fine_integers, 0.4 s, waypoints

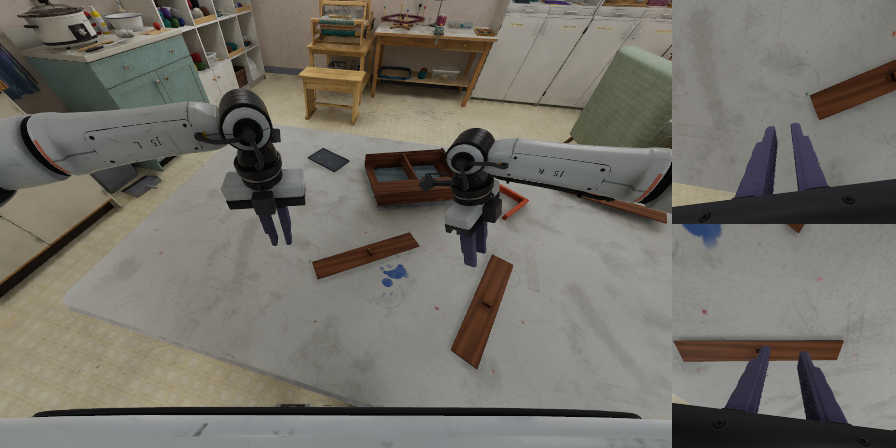R 429 -323 100, -22 -38 -90, 71 -69 12, 36. L 440 120 148, 0 0 -100, 9 -100 0, 19. Base. Head 0 50. Camera 147 0 544, 64 0 -77, 0 -100 0
42916,-32346,9967,26115,10636,-5132,3588,43989,12034,14785,-31351,-1388,26,1888,0,0,0,20,8720

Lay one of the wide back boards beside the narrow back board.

37967,-32802,8412,25147,11725,-7756,3588,43973,12038,14767,-31348,-1391,24,1888,3,-2,0,22,8721
